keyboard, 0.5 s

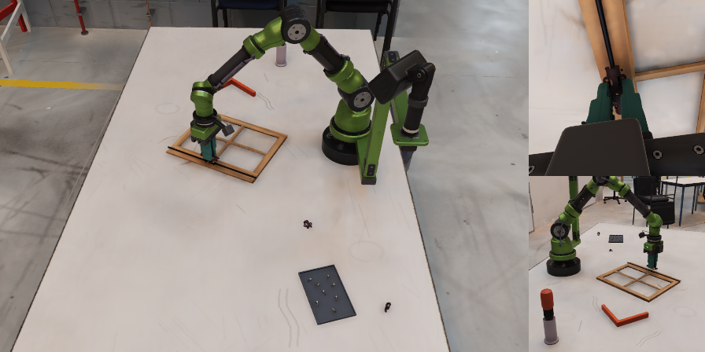R -173 996 1141, 0 100 -1, 46 0 89, 14. Camera 1043, 0 69 72, 100 1 0

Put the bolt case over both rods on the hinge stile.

> f9 x3
